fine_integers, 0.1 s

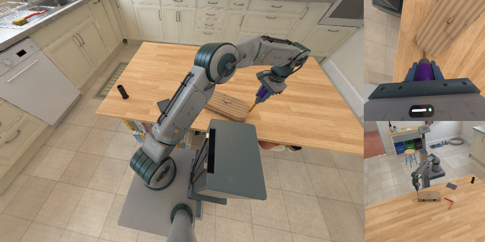R -400 -431 189, -1 0 -100, 39 -92 0, 34. Base. Head -80 58. Camera -65 82 667, 9 -52 -85, -99 -17 0
-39984,-43108,18850,-30774,-6166,76,3443,0,0,0,-13975,10138

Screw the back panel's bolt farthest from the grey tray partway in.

-39997,-43037,18835,-29667,-10262,80,2443,25,-5,-6,-13953,10138
